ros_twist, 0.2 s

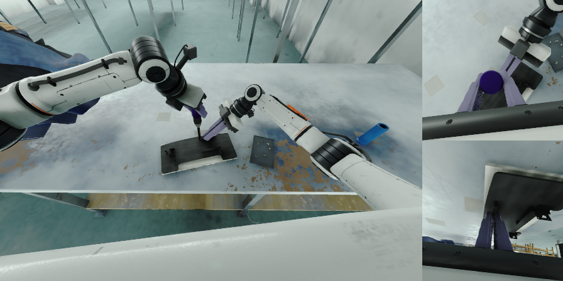R 526 -29 33, -10 69 -71, -99 -14 0, 6. L 530 -3 177, 39 -30 -87, -61 -79 0, 37. Base. Head -6 54. Camera 142 -8 528, 59 -6 -81, -10 -99 0

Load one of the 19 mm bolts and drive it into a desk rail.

right_twist: {linear: {x: 0.000, y: 0.000, z: 0.000}, angular: {x: 0.00, y: 0.00, z: 0.00}}
right_gripper: {position: 0.000}
left_twist: {linear: {x: 0.000, y: 0.000, z: -0.002}, angular: {x: 0.00, y: 0.00, z: 0.00}}
left_gripper: {position: 0.001}
cmd_vel: {linear: {x: 0.000, y: 0.000}, angular: {z: 0.00}}
head: {pan: 0.00, tilt: 0.00}
